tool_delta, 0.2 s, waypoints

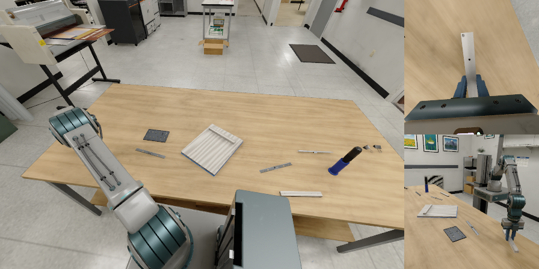R -589 733 548, 0 100 0, -62 0 -79, 21. Base. Head -80 47. Camera 785, 0 73 68, 100 0 0

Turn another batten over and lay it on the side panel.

R513525487500501441479 B500500500 E502500
